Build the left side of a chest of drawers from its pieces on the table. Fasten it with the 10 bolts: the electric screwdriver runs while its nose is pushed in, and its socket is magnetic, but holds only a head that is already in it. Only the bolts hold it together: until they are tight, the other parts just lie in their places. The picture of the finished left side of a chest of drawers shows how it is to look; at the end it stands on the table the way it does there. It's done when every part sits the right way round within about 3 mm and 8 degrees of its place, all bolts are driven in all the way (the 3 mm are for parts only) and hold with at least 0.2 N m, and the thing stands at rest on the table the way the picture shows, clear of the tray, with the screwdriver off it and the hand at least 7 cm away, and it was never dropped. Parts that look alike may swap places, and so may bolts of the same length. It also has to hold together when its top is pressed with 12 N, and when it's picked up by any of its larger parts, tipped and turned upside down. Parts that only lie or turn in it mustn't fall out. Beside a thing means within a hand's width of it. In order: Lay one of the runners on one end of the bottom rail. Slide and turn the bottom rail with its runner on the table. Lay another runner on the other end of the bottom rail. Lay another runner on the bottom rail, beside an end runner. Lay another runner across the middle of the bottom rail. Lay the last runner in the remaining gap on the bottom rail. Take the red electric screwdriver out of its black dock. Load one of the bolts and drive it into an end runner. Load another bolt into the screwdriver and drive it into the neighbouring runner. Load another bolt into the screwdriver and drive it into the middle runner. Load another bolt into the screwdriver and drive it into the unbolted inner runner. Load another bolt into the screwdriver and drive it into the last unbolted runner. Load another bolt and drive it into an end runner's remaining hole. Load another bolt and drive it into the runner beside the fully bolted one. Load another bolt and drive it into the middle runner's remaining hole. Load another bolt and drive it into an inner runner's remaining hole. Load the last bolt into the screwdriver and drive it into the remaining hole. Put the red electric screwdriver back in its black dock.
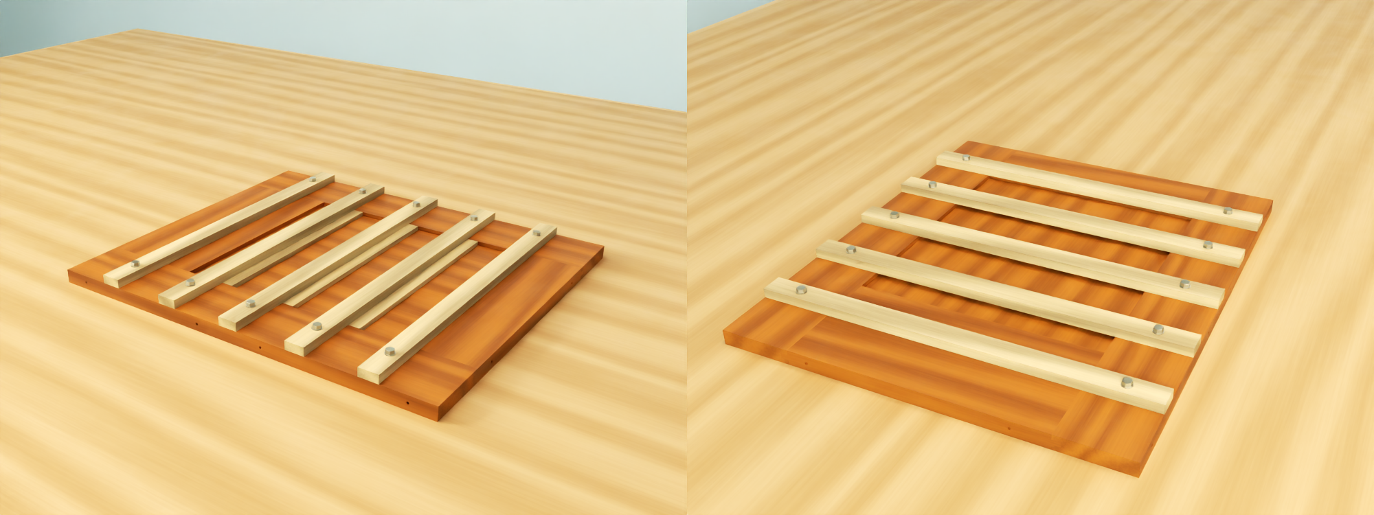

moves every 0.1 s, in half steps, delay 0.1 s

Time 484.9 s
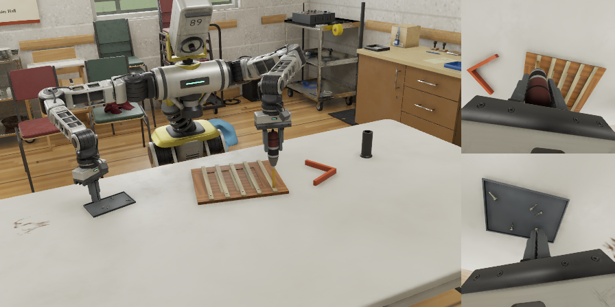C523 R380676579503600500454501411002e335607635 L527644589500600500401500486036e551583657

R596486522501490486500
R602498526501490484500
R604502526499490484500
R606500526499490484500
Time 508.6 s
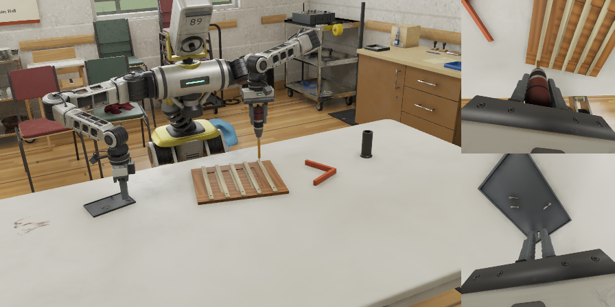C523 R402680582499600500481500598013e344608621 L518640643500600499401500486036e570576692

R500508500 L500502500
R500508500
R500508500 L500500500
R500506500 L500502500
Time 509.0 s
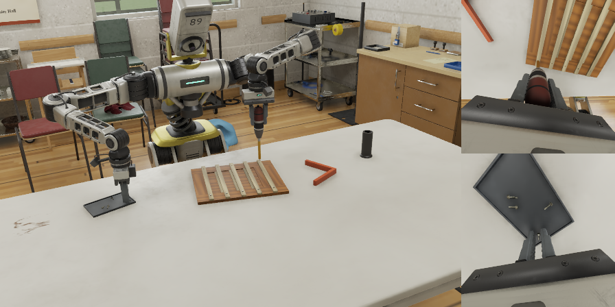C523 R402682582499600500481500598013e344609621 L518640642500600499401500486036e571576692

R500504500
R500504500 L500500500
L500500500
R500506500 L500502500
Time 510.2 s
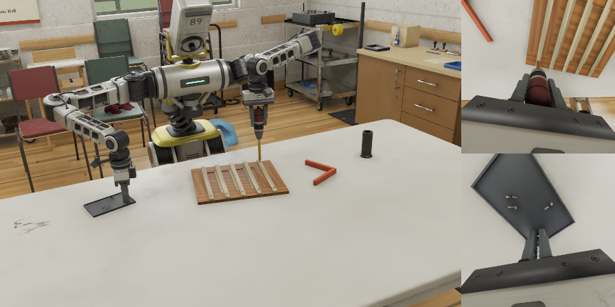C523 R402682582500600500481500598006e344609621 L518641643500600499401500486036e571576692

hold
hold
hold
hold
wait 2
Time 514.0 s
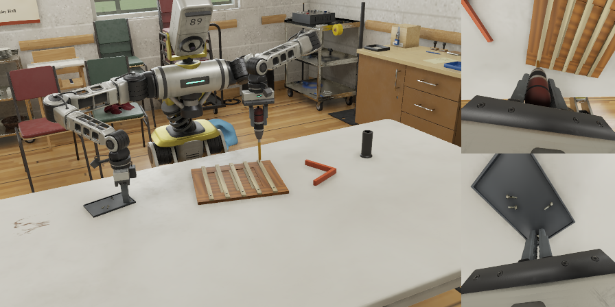C523 R402682582500600500481500598006e344609621 L518641643500600499401500486036e571576692

R482500497 L498504498
R478500497 L498504500
R482498497 L500504500
R490498499 L502504498
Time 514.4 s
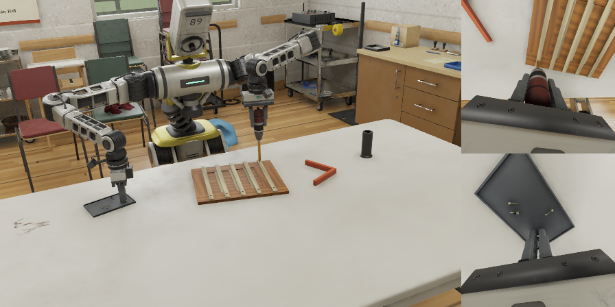C523 R399682582500600500481500598006e342608623 L518642643501600499401500486036e571577691

R498500500500500500515 L502504498
R500500500500500500506 L502504500
L502506502
L500508502
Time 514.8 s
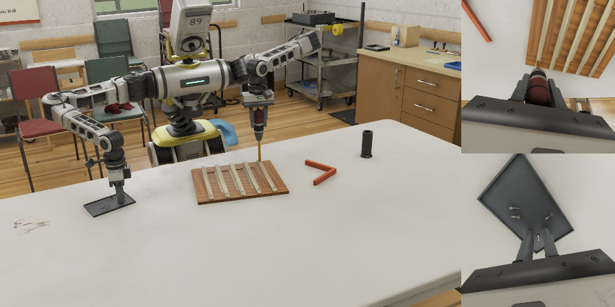C523 R398682582499600500481500598012e342608623 L518643642500600499401500486036e571577691

R502500500 L498508502
R506500500500508500500 L498508500
R512500499500516500500 L500508498
R514500499500518500500
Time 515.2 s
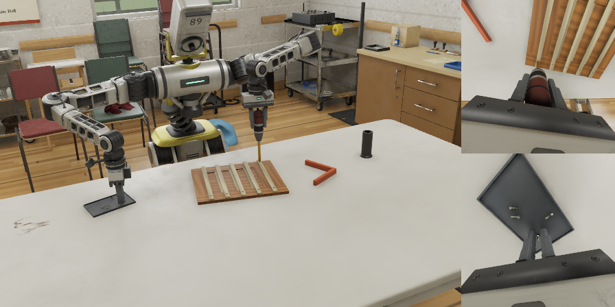C523 R399682582499600500485500599012e343608622 L518643642501600499401501486036e571577691

R514500499500518500500 L504506500
R512502499500518500500 L502506500
R512502499500516500500 L500508500
hold
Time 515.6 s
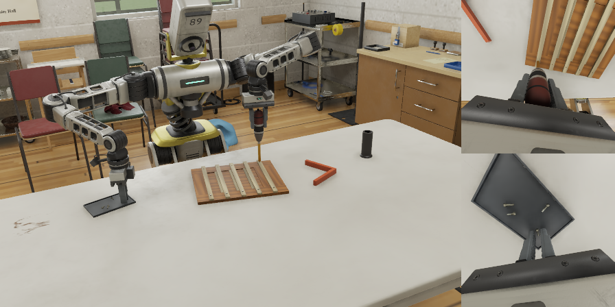C523 R402682582499600500499500600012e344609621 L518643642500600500401500486036e571577691

R502500500500502500500
R500500500500502500488
hold
hold
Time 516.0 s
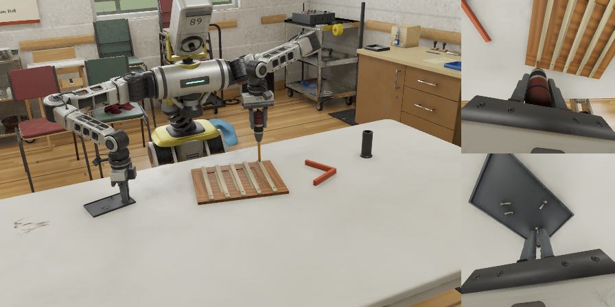C523 R402682582500600500502500600001e344609620 L518644642500600500401500486036e571577691

hold
hold
hold
hold
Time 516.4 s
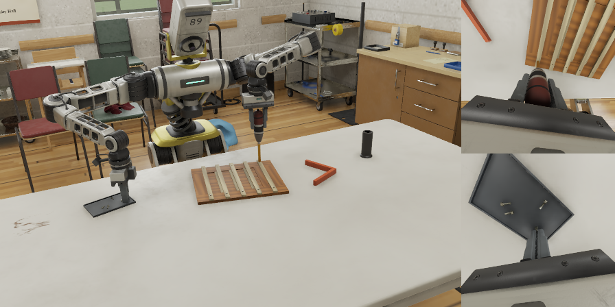C523 R402682582500600500502500600002e344609620 L518644642500600500401500486036e571577691

L502506500
hold
L500508500
hold
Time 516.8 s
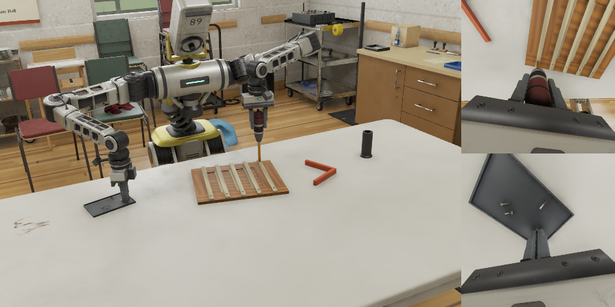C523 R402682582500600500502500600002e344609620 L518644642500600500401500486036e571577691

hold
L502506500
hold
hold
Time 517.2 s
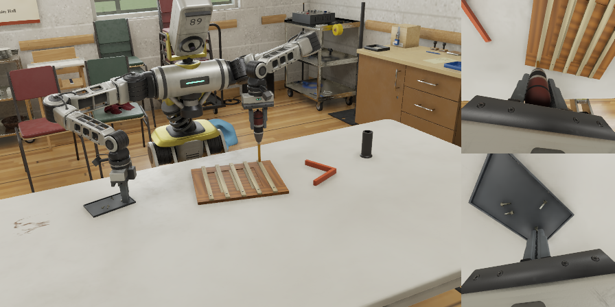C523 R402682582500600500502500600002e344609620 L518644642500600500401500486036e571577691

hold
hold
L502508500
hold
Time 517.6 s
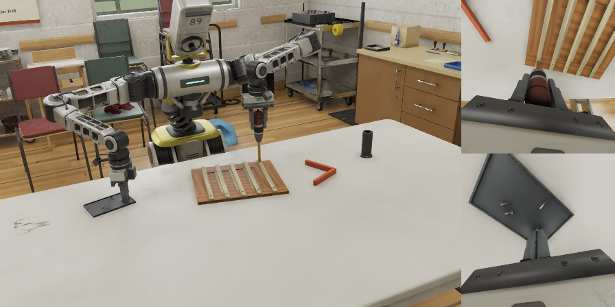C523 R402682582500600500502500600002e344609620 L518644642500600500401500486036e571578691

hold
hold
L500506500
hold
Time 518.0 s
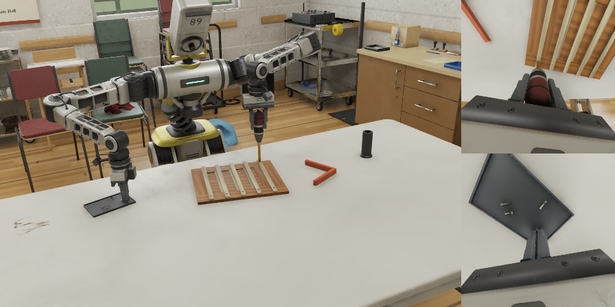C523 R402682582500600500502500600002e344609620 L518644642500600500401500486036e571578691

hold
L502508500
hold
hold
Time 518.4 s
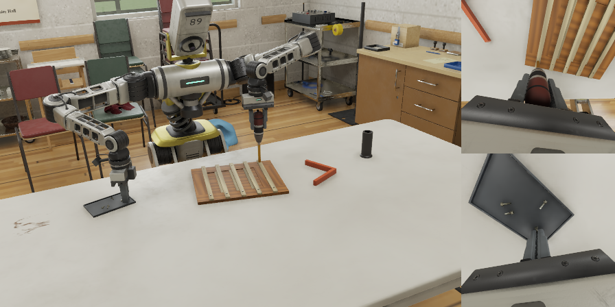C523 R402682582500600500502500600002e344609620 L518644642500600500401500486036e571578691

hold
hold
hold
hold
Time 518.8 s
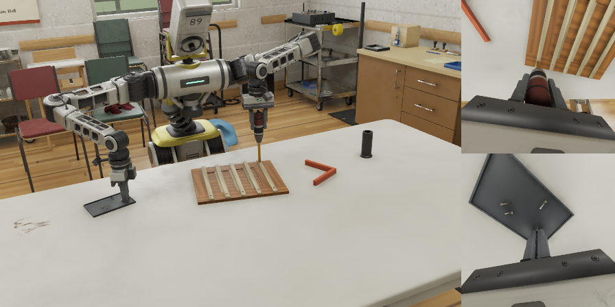C523 R402682582500600500502500600002e344609620 L518645642500600500401500485036e571578691

hold
hold
hold
hold
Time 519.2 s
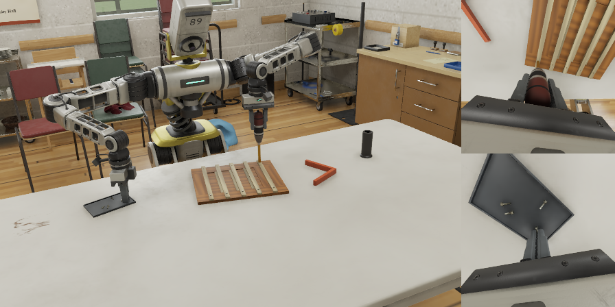C523 R402682582500600500502500600002e344609620 L518645642500600499401500486036e571578691

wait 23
R500500500
R500484500500492498500
R504462502500484496500
R525458509502462492500
R553466515503434486500
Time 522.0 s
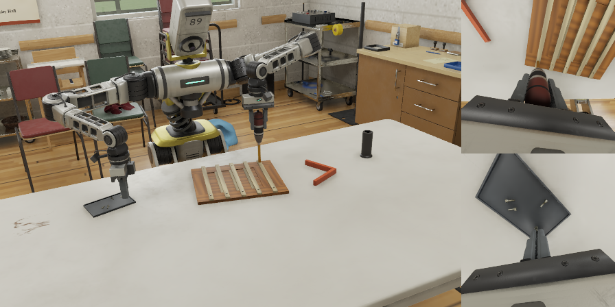C523 R404676583503600501486500599002e343608622 L518644642500600499401500486036e571578691

R575482522503416482500e521494475
R588494525499410478500
R590502529497410476500
R588502529492410474500e530504468
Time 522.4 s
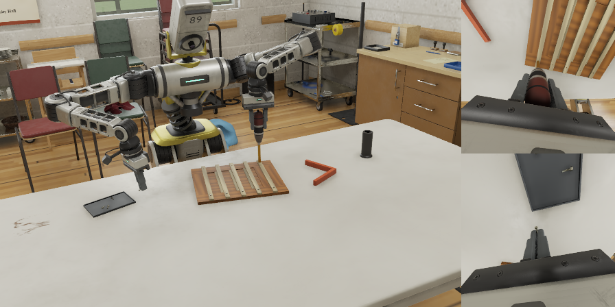C523 R424674589518598508423509563002e349608615 L518645642500600500401500486036e571577690

R586500527488412473500
R586498527486412473500
R588498527482412471500
R588500525480414469500
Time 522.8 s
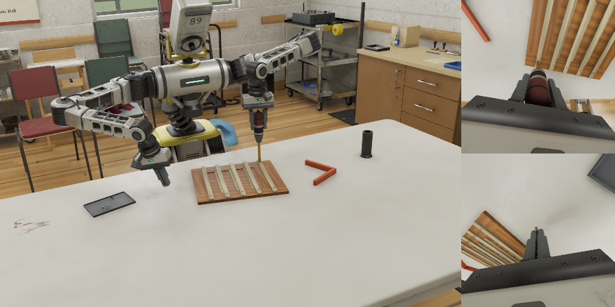C523 R441674594530595512405529509002e357610608 L518644642500600500401500486036e571577690

R588500527478416467500e540512472
R588498527474416465500
R588498525470418466500
R590498527468420464500
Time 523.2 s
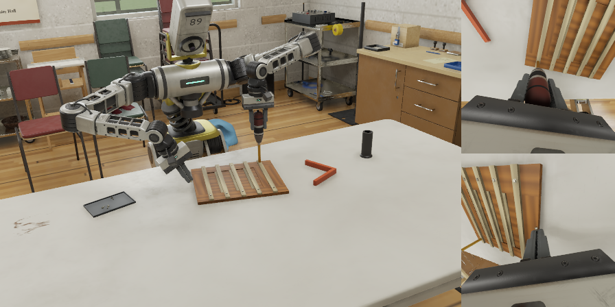C523 R460673600543589518429545446002e367614602 L518645642500600499401500486036e571578691

R588498527466422464500
R588498527462424462500
R588498527460424460500e553522483
R588496527457426458500
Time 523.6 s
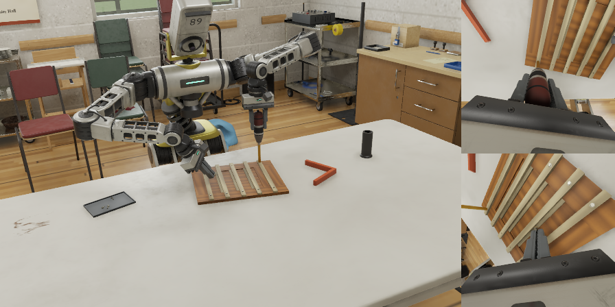C523 R480673606555580524487536408002e379619598 L518645642500600499401500486036e571578691

R586498527455430459500
R582500525453436459500
R559512516464454470500
R528528506481478485500
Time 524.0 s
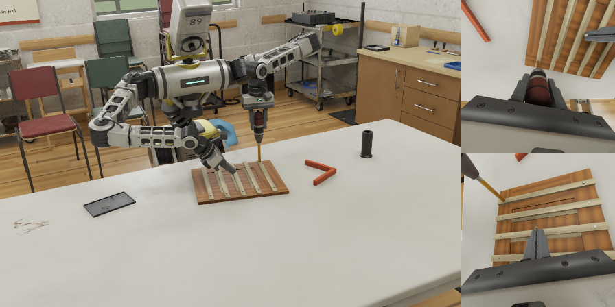C523 R497673612564572528536503407002e390625596 L518645642500600499401500486036e571578691

R508530502494492494500
R500520500
R500510500
hold
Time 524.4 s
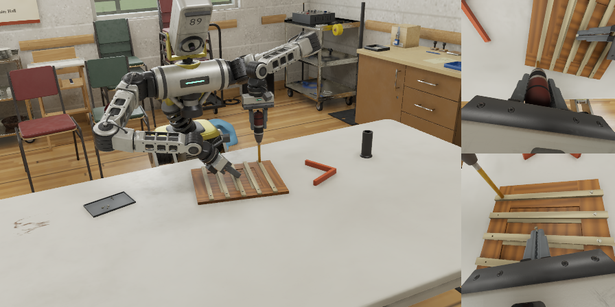C523 R498677612566570528540499408002e390628597 L518644642500600499401500486036e571578691

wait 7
L502500500
L502494500
L502490500
L502482500
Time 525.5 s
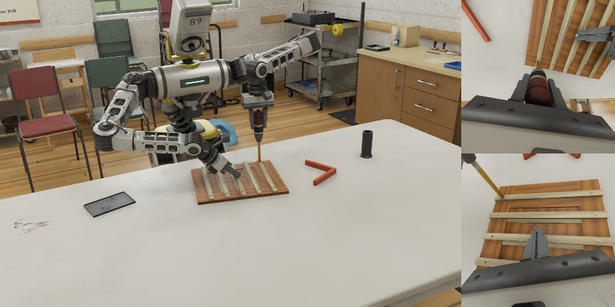C523 R498677612566570528540499408002e390628597 L518644642500600499401500486036e571578691

L500464498
R496502498 L495452490498500504500
R494486498 L488442473495500516500e497490514
R484466493e484476495 L481442451488500531500
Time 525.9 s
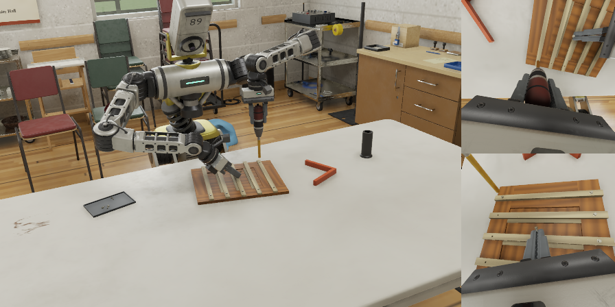C523 R498677612565571528540499408002e390628597 L518636641498600498401497486036e570575693

R459454482 L470450428481500543500
R438456472502500500500 L465464416479500549500
R430462468502500498500 L463472412479500551500
R438470474 L463484420481500545500
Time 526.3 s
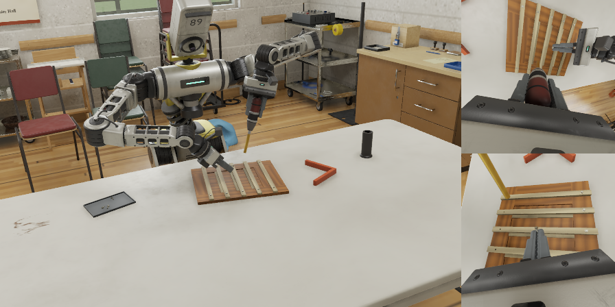C523 R488667607565570528539500408002e378622598 L511626625466593485407464489036e572581691

R463488486 L463508444486500531500
R488500495 L466526466493500516500
L475530481496500506500
R500502500 L483522491
